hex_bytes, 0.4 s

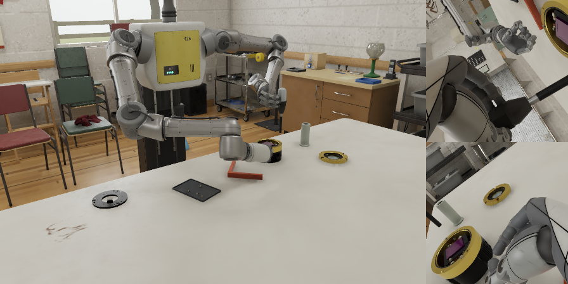R 168 503 1246, 3 44 90, 99 10 -9, 0, tips 18 40 123, 19 62 124, 7 47 80, -11 43 71. L 279 358 1437, 72 12 -69, 70 -2 72, 27, tips 15 -29 134, 25 -72 135, 7 -72 134, -11 -72 131. Base. Camera 583, -1 35 94, 100 2 0

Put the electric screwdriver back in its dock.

800800800800800800FFF800800800800800800800800800800800800703BF68CB7127F17F5E1380D8007F4800800800800800800800800800800800800
